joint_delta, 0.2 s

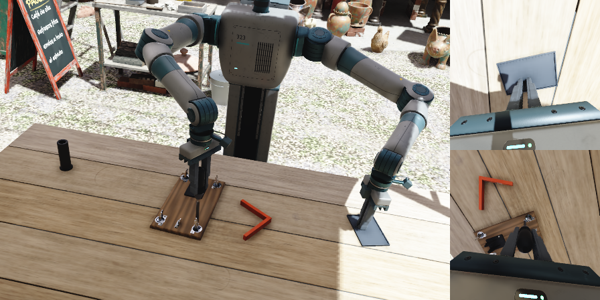R joints 99 10 -112 62 -72 75 -11, 748 -62 170, 1 1 -100, 85 -53 0, 33. L joints 68 62 -84 87 83 -74 -52, 600 481 16, 1 -6 -100, 97 24 0, 11. Torso joints 689. Base. Camera 1760 149 982, -83 -12 -54, -19 98 8

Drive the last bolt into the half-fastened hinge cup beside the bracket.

R501503500505500500501490 L499500500500500502499499 B500500500
